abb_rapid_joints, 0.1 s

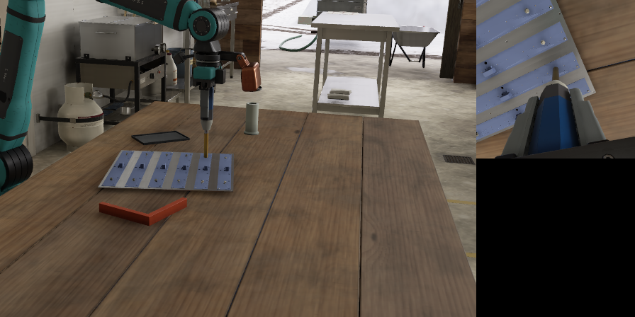R joints 24 10 94 0 75 -10, 695 -288 136, -1 0 -100, 25 97 0, 31. Base. Camera 712 -1942 502, 4 96 -29, 100 -3 3
MoveAbsJ [24.4,10.5,94.1,-0.2,75.4,-9.9], vmax, fine, tool0;
g_MoveTo 31.2;
Set_base [0.0,0.0,0.0];

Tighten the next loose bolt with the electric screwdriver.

MoveAbsJ [24.4,10.3,94.1,0.1,75.3,-10.0], vmax, fine, tool0;
g_MoveTo 0.0;
Set_base [-0.1,-0.2,0.0];
